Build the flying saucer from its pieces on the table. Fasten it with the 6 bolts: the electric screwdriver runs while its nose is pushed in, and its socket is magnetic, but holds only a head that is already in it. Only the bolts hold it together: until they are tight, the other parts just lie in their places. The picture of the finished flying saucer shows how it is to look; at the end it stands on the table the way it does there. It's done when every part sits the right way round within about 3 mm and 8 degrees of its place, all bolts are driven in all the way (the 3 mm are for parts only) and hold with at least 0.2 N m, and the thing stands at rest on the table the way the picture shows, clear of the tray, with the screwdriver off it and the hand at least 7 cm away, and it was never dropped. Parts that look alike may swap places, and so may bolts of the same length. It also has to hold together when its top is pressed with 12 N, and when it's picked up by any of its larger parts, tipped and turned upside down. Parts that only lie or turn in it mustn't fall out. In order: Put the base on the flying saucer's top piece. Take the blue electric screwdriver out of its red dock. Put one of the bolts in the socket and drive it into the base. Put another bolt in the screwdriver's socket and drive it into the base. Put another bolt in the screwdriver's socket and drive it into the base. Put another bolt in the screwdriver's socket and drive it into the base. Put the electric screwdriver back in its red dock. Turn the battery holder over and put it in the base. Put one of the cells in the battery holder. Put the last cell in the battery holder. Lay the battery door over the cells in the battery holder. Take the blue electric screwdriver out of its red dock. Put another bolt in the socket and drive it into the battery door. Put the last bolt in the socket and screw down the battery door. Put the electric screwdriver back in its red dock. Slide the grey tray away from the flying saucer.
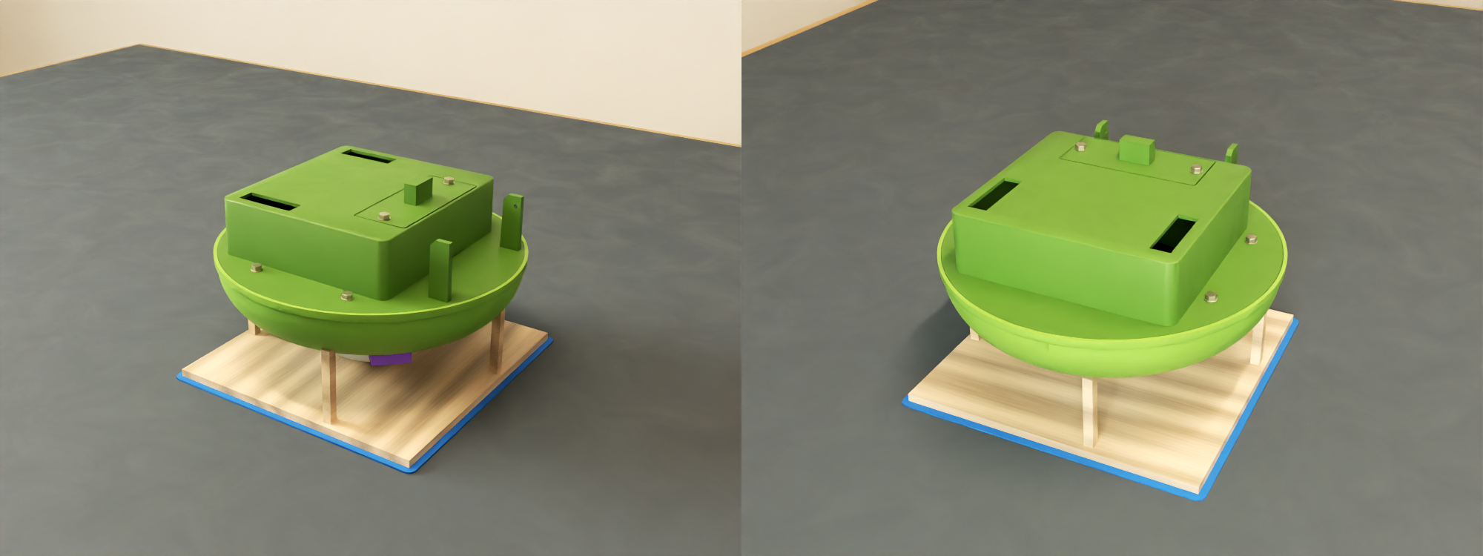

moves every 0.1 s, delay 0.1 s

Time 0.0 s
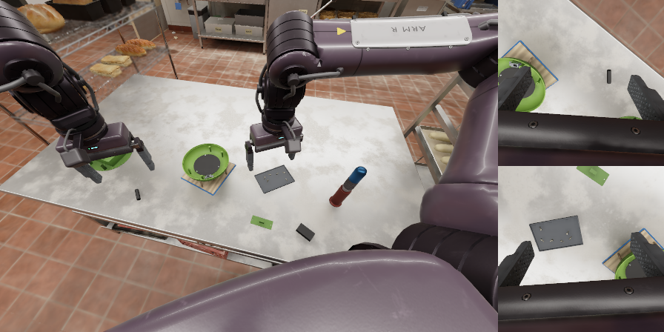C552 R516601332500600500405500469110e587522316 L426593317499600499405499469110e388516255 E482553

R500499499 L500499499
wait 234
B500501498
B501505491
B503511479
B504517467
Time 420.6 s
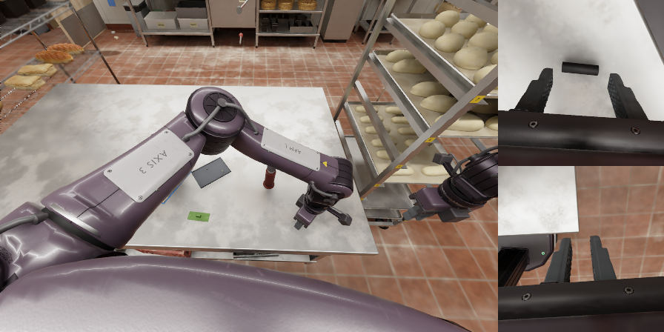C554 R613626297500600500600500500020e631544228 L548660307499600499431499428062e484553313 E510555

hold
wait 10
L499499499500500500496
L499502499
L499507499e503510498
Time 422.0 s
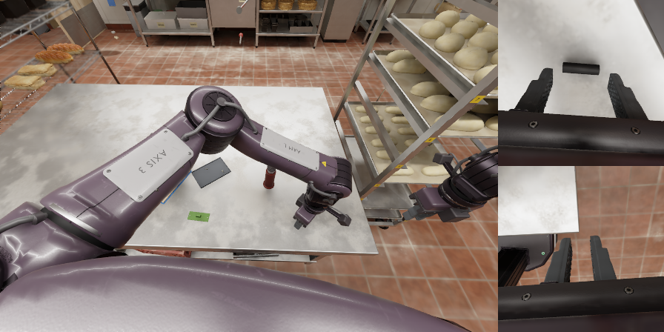C554 R613626297500600500600500500020e631544228 L548660307500600499430499429062e484553313 E510555

L499512499501500500506e502517497
L498515499
L498513499e502514497
L499508499
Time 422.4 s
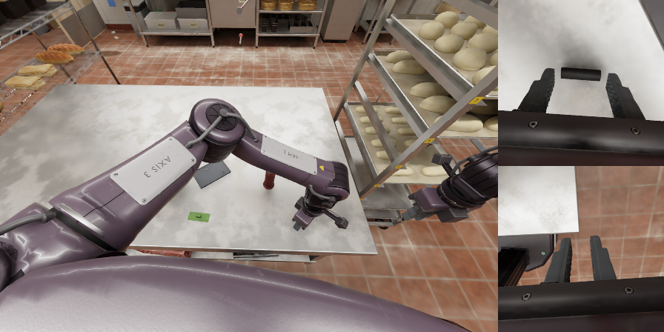C554 R613627297500600500600500500020e631544228 L548666307499600500430499429058e484559312 E510555

L499503499
L499500499500500500500
hold
L499499499500500500460
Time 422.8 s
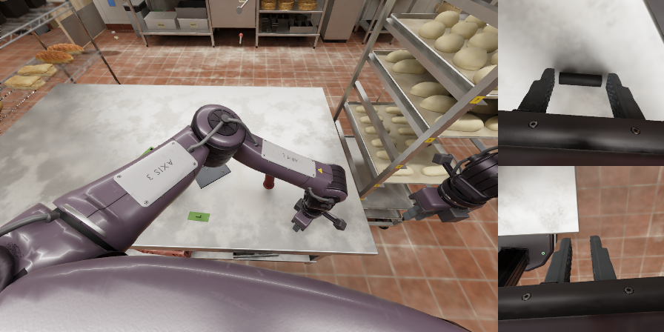C554 R613626297500600500600500500020e631544228 L548668307499600500430499429058e484561312 E510555

L499499500500500500460
L499499500500500500460
L499499499500500500460
L499499499500500500490
L499499499500500500490
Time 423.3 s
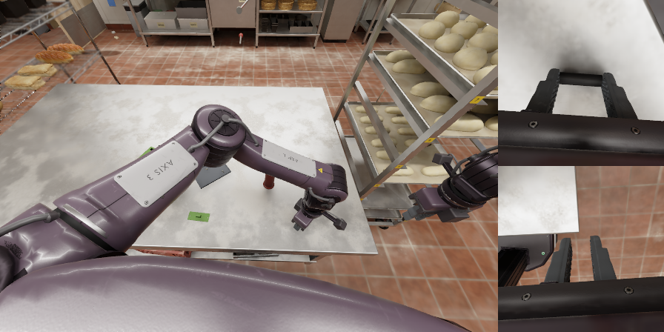C554 R613626297500600500600500500020e631544228 L548668307499600499430499429047e484561312 E510555

L498499499500500500490
hold
L499499500
hold
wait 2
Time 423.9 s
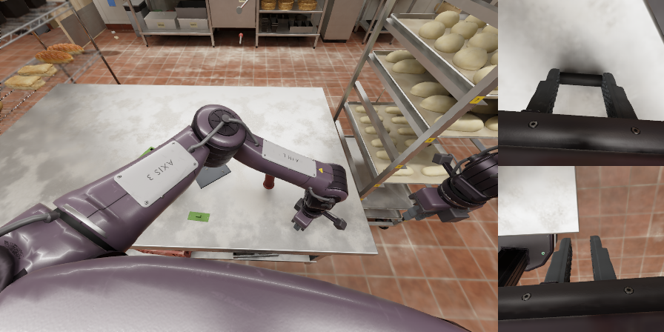C554 R613626297500600500600500500020e631544228 L548668307499600499430499429047e484561312 E510555

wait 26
L498498499
L498495500500499500500
L494491501500495499500
L486486503501490499500
L476481508501483500500
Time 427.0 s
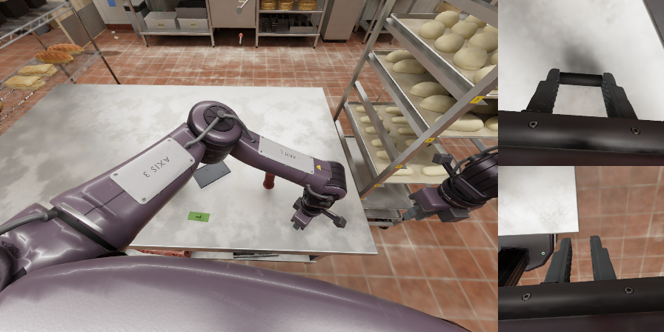C554 R613626297500600500600500500020e630544228 L546665308500600500434499425047e482560313 E510555

L465479511500475500500e463497517
L459478513500469499500
L455478514501466499500
L455478515501465499500
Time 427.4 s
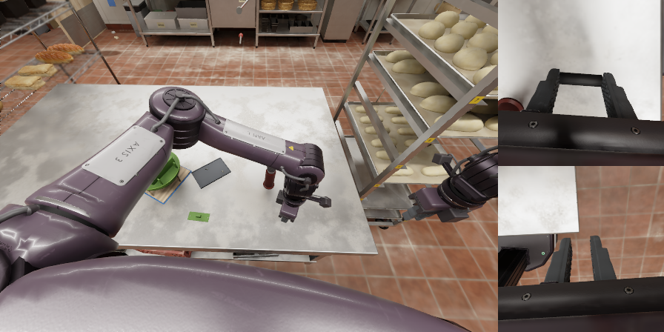C554 R613626297500600500600500500020e631544228 L531656313501600501469501405047e466558320 E510555

L455478514500465499500e454486507
L454478514500466499500e456480504
Re500499502 L454479515500466499500
L454479515500465499500e456480496
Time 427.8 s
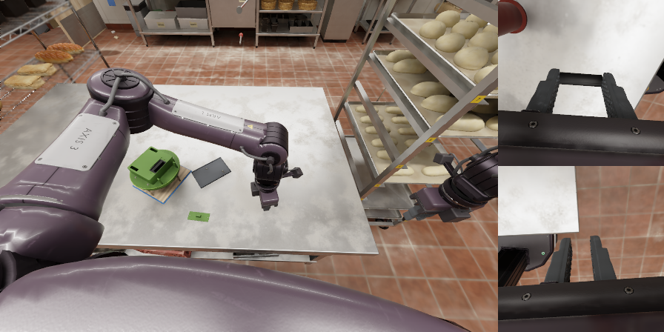C554 R613625297500600500600500500020e631544227 L511645320502600503521502402047e444551324 E510555

Re500496503 L455478515500465499500
L454480514500465498500e455486488
L453481513500465498500e456480484
L454481515500466498500
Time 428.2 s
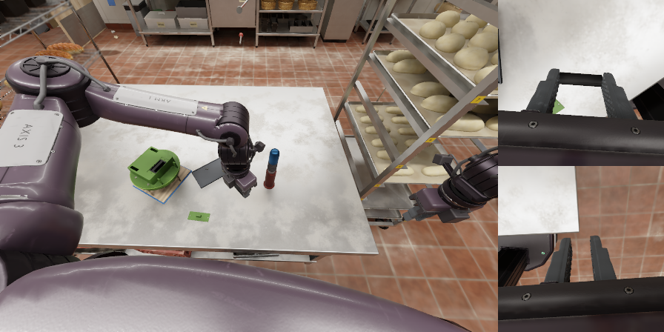C554 R613626297500600500600500500020e631544227 L492637327503600504569501427047e423544320 E510555

L453488515500465498500
L451493516500465498500e460499477
L449496516499466498500
L450499516500466498500
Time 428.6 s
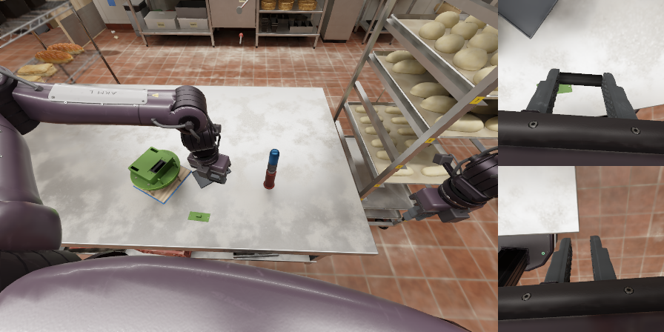C554 R613626297500600500600500500020e631545227 L471633334504600506596498473047e403541310 E510555

L450500515500466498500
L450499515500466497500
L450499516500465497500
L450500516499465497500
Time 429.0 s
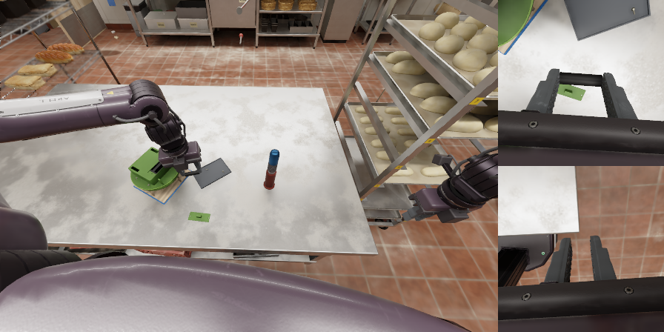C554 R613627297500600500600500500020e631545228 L449633341505600508596493526047e389544297 E510555

L451500516499466497500
L453500515500467497500
L455501514500468497500
L461503512499473497500
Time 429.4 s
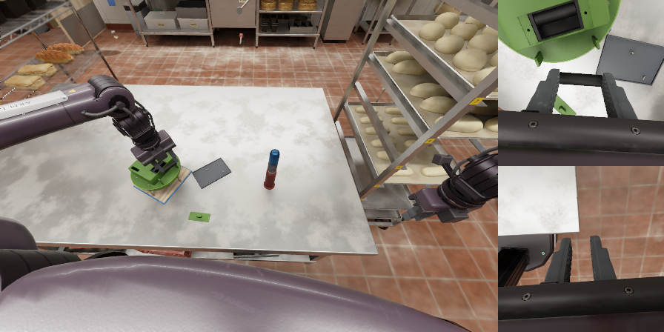C554 R614627297500600500600500500020e632545228 L428633348506599509570490571047e381547286 E510555

L471505509499480498500
L482506506500487499500
L492506502501494500500
L497504500501498500500
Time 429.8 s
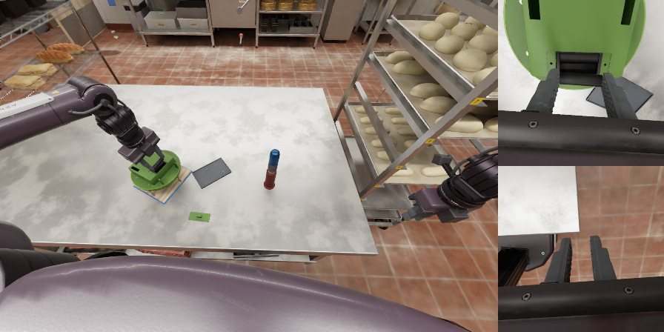C554 R614627297500600500600500500020e632545228 L416636352506599510548489587047e379548283 E510555

hold
hold
hold
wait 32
L501501499
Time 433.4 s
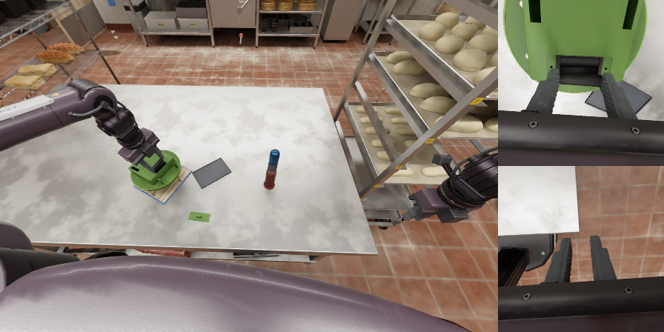C554 R614627297500600500600500500020e632545228 L416637352506599510547488587047e379549282 E510555

L501503499
L501504499
L501504499
L500503499
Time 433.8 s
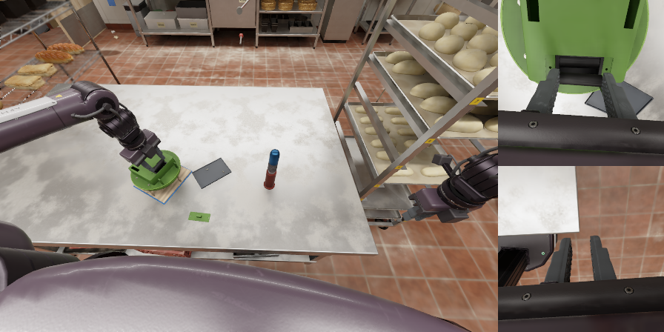C554 R614627297500600500600500500020e632545228 L417638352506599510547488587047e379549283 E510555

L500503499
L500503499
L500502498
L499501497
